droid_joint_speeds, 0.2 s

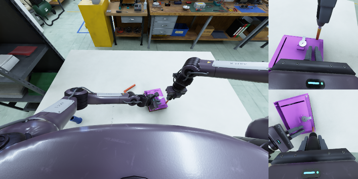R joints 100 56 -125 114 -66 -2 -41, 389 -263 164, -7 -1 -100, 10 -99 0, 34. L joints 49 13 -101 82 -11 -16 -125, 391 -203 70, 20 -74 -64, -97 -26 0, 10. Torso joints 816. Base. Head 0 60. Camera 122 -2 750, 50 0 -87, 0 -100 0

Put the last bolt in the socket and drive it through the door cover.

[-0.02, -0.01, 0.00, -0.01, 0.02, -0.01, -0.01, 1.00, -0.01, -0.01, -0.01, -0.03, 0.02, 0.02, -0.01, 0.91, 0.000, 0.000, 0.000, 0.00, 0.00, 0.00]
